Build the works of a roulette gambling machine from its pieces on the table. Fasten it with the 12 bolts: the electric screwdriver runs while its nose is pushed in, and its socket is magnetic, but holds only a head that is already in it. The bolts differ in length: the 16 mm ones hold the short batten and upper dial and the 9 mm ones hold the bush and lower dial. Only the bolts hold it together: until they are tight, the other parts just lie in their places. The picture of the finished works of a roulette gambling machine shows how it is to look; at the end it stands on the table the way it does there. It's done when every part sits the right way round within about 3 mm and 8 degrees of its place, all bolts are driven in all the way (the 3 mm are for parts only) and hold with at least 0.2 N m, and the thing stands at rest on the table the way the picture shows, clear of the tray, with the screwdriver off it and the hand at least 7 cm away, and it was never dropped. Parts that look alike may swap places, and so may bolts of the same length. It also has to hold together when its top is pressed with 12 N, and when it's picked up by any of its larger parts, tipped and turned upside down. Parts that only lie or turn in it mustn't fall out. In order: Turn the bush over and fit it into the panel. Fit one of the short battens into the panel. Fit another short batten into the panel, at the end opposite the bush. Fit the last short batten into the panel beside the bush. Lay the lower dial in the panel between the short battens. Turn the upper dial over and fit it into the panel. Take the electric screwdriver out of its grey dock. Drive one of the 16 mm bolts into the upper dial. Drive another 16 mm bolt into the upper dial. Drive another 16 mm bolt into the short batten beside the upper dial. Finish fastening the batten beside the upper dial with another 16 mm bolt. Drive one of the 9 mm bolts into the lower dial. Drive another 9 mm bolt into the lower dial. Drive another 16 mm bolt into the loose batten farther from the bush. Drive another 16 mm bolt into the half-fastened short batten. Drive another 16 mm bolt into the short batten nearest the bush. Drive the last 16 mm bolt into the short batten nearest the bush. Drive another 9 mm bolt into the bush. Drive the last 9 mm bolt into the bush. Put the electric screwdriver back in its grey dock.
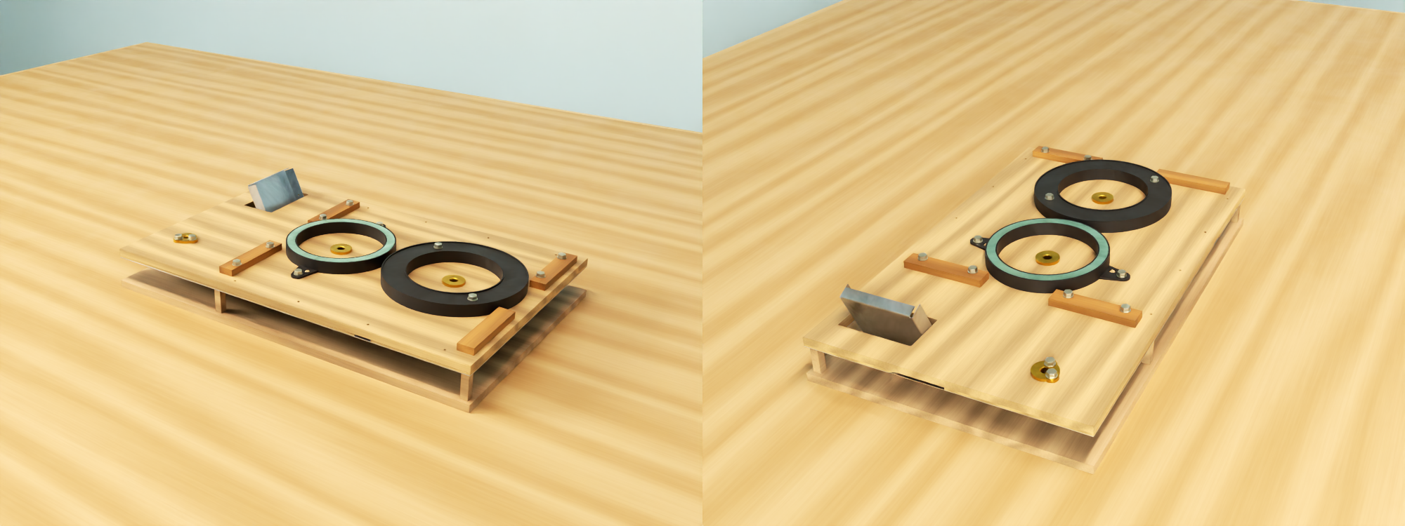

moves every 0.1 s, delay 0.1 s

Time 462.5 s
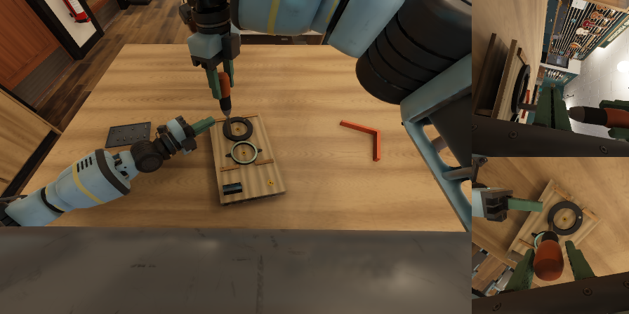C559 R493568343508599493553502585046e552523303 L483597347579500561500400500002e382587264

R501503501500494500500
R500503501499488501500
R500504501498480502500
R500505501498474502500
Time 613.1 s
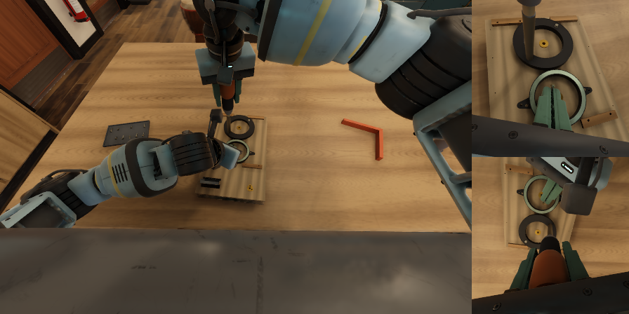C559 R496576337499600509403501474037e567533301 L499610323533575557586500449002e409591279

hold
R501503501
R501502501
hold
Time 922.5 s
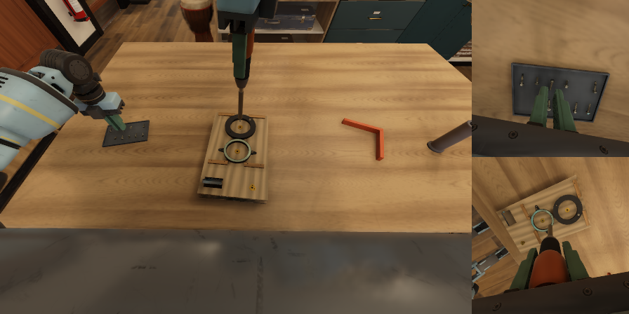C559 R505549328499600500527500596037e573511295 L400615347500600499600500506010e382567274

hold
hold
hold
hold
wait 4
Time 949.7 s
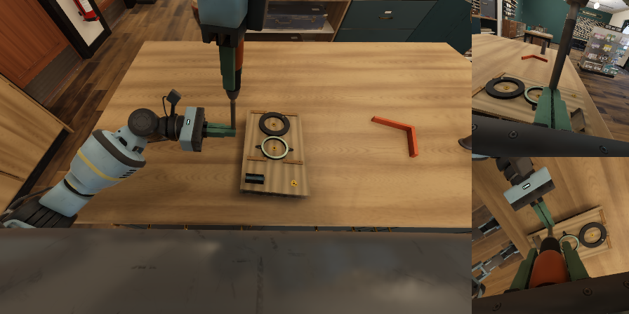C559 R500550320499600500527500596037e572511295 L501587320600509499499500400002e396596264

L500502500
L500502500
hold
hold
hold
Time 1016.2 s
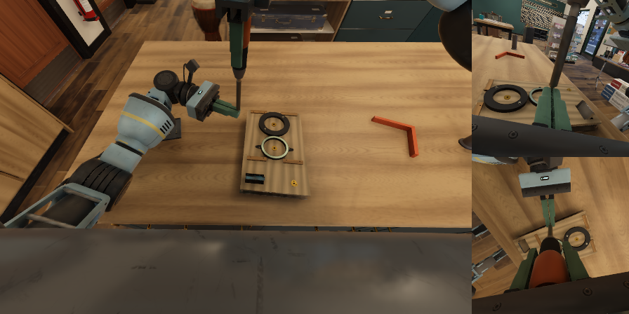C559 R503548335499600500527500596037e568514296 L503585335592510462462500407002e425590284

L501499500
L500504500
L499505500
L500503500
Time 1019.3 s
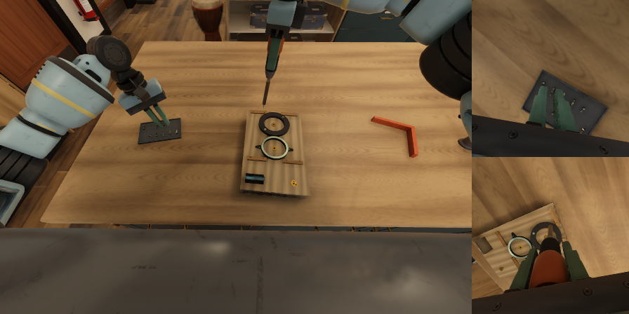C559 R527566359498600500527500596037e573525299 L438608343515599493408511461011e391569281

R505509506 L478516502506507512500
R503505502 L490515501503504506500
R502502500 L496512500
L499509500
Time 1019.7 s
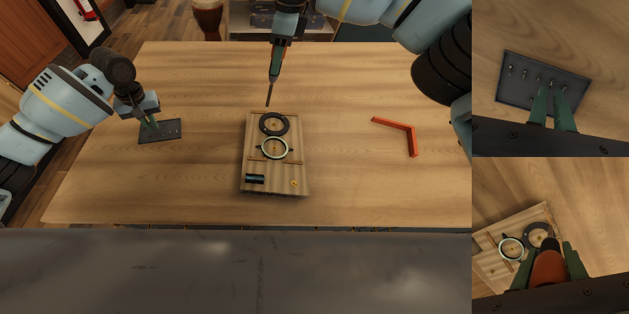C559 R529570362498600500527500596037e573527299 L430615344500600500404500472011e389570279

L500505500
hold
hold
hold
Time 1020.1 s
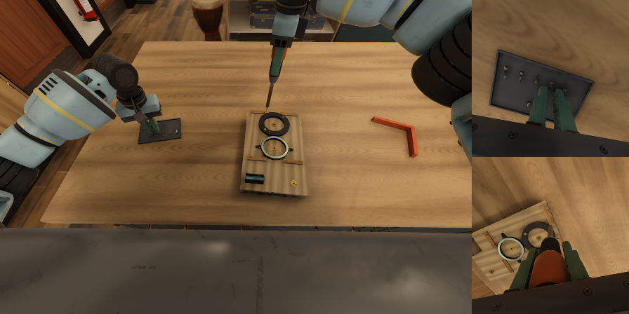C559 R529570362498600500527500596037e574527299 L430616344500600500404500472011e389571279

hold
hold
hold
hold
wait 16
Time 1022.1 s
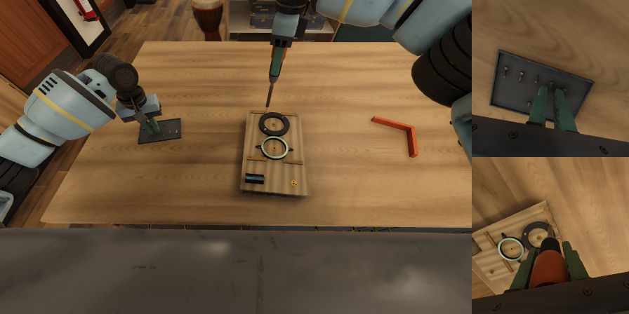C559 R529570362498600500527500596037e573527299 L430616344500600500404500472011e389571279

hold
hold
hold
hold
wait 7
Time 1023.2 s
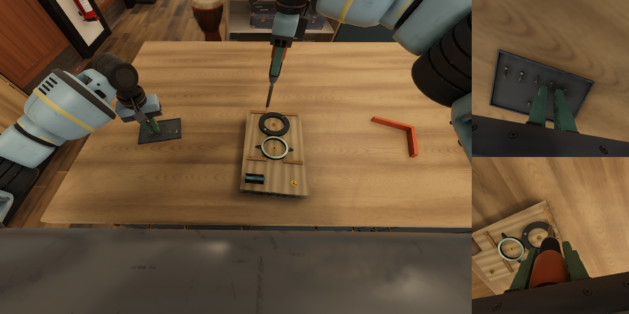C559 R529570362498600500527500596037e573527299 L430616344500600500404500472011e389571279

hold
hold
hold
hold
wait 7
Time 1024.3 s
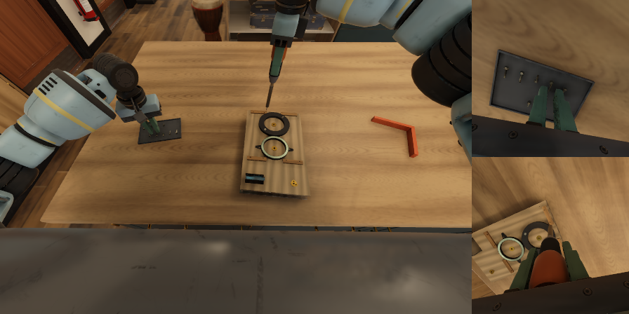C559 R529570362498600500527500596037e573527299 L430616344500600500404500472011e389570279

hold
hold
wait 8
R499500500 L500502499
R497502500 L501504499
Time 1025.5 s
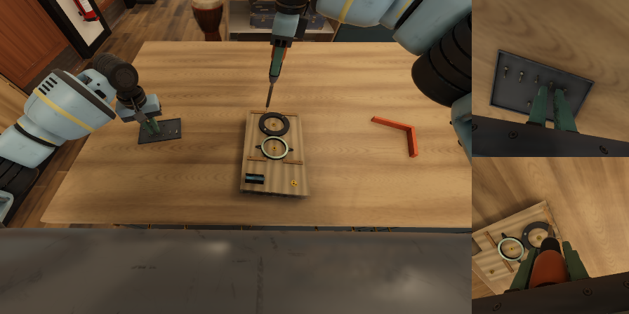C559 R529570362498600500527500596037e573527299 L430616344500600500404500472011e389571279

R497503501 L501505500499501500500
R497504501 L501505500
R498504501 L501505500
R498503501 L500505500
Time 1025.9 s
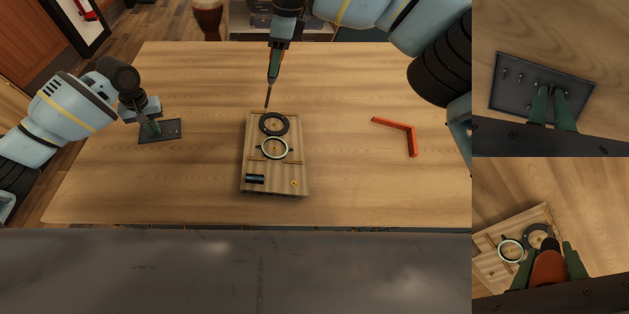C559 R528572362498600500527500596037e572528299 L430619344500600499404500472011e390571279

L500504500
hold
L500501500500500500489
hold
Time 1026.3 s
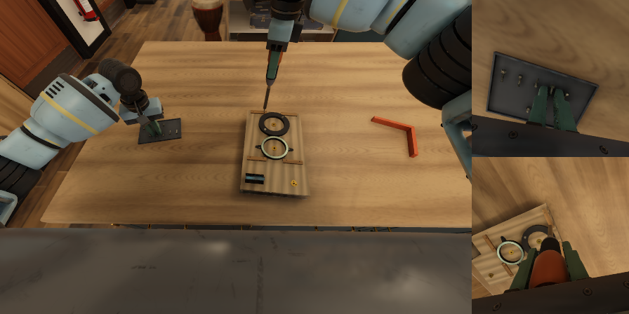C559 R527573362498600500527500596037e572528299 L430619345500600500404500472010e390572279

hold
hold
hold
hold
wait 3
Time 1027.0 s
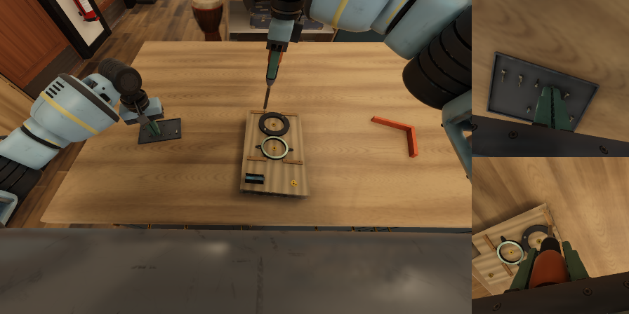C559 R527573362498600500527500596037e572528299 L430619345500600500404500472002e390572279

hold
hold
hold
hold
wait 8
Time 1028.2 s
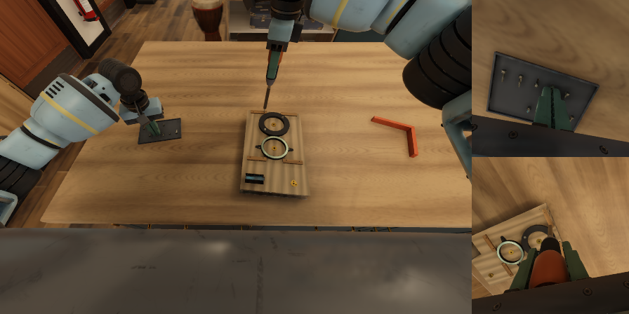C559 R527573362498600500527500596037e572528299 L430619345500600500404500472002e390572279

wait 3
R500500499
R501501498
R501503499
R500503500
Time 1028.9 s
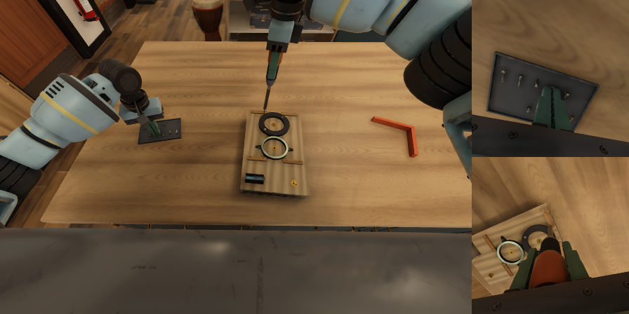C559 R527573362498600500527500596037e573529299 L430619345500600500404500472002e390572279

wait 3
R500499500
hold
R500500500
R500503500
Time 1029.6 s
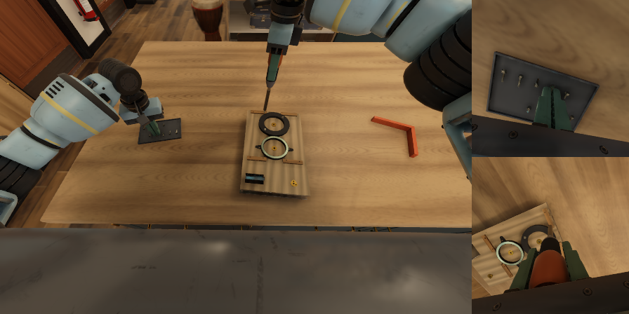C559 R527574362498600500527500596037e573529299 L430619345500600500404500472002e390572279

R500505500
R500505500
R500504500
R500506500
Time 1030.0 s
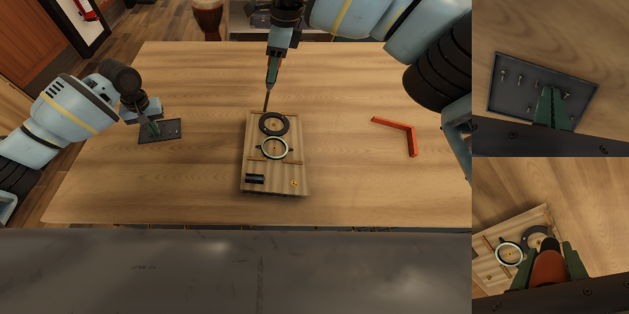C559 R527576362498600500527500596037e573530300 L430619345500600500404500472002e390572279

hold
hold
R500505500
hold
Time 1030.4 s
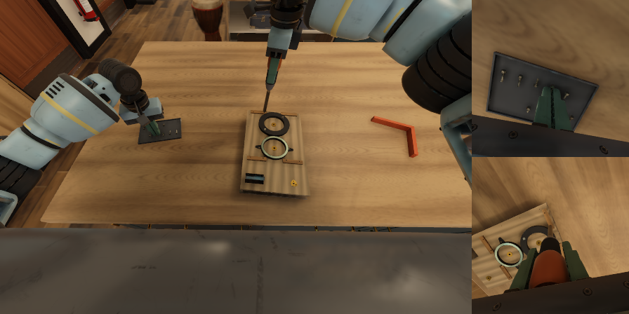C559 R527576362498600500527500596037e573530300 L430620345500600500404500472002e390572280

hold
R500505500
hold
hold
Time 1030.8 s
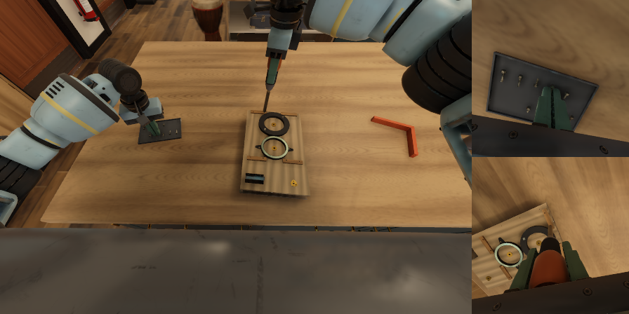C559 R527576362498600501527500596037e573530300 L430619345500600500404500472002e390572280

hold
hold
hold
R500505500
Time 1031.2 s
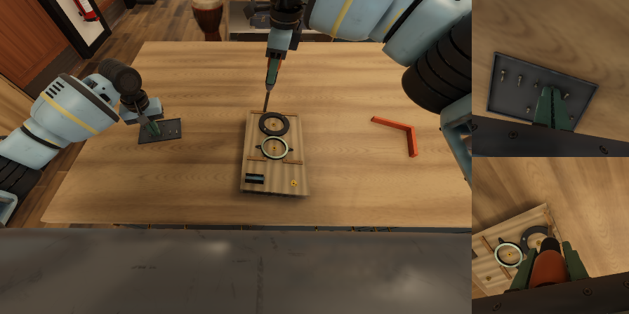C559 R527577362498600501527500596037e573530300 L430619345500600500404500472002e390572279

hold
R500505500
R500506500
hold
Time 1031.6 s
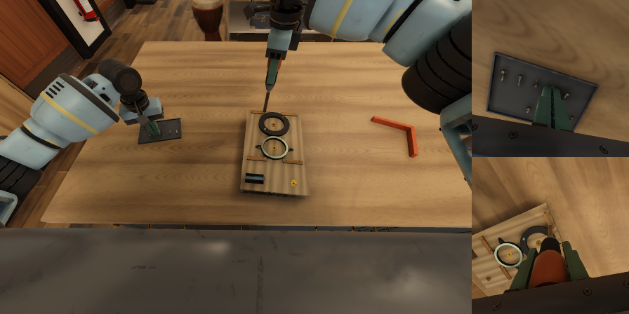C559 R527577362498600501527500596037e573531300 L430619345500600500404500472002e390572280

hold
L500498500
L500494500
R500505500 L501491500
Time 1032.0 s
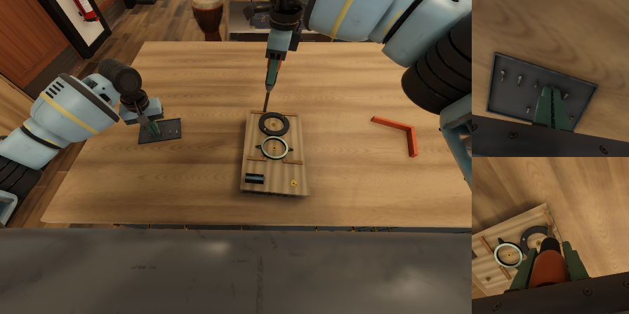C559 R527577362498600501527500596037e573531300 L430619344500600499404500472002e390571280

L502490500500499499500
R500506500 L510489499500496497500
L519487498499491495500
L532488496498486493500e508501506
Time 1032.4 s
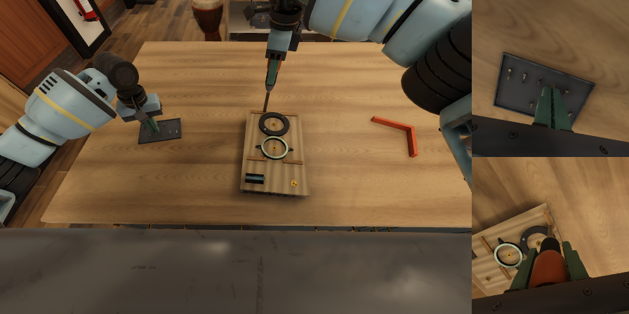C559 R527577362498600501527500596037e573531300 L433614344503600499405503468002e391571280

L544490494498481490500
L551492493497478488500
L555493493496477487500
L555495492495477487500
